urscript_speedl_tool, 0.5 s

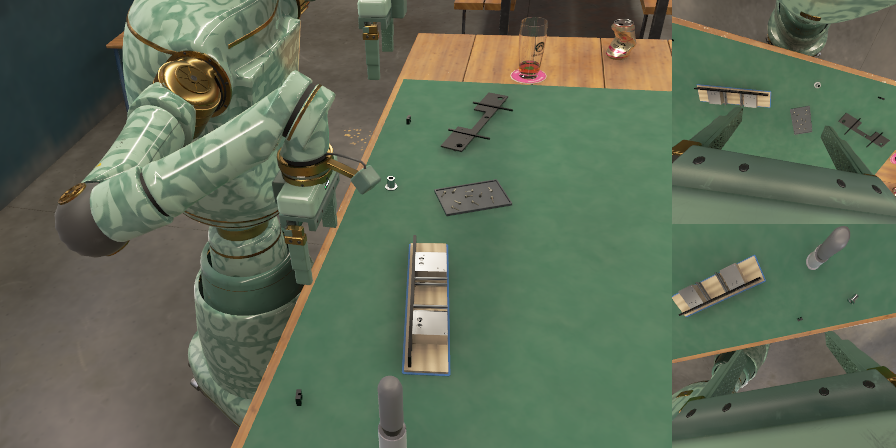R -74 559 662, 0 100 0, -27 0 -96, 110. L 40 472 1064, -1 100 -1, 26 1 97, 110. Base. Camera 856, -5 62 78, 100 9 0

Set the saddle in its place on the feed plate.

speedl(in_tool([0.000, 0.000, 0.000, 0.00, 0.00, 0.00]), a=5) # right
rq_move(0) # right
speedl(in_tool([-0.186, 0.282, 0.011, 0.05, 0.00, -0.36]), a=5) # left
rq_move(0) # left
set_base([0.000, 0.000, 0.000])
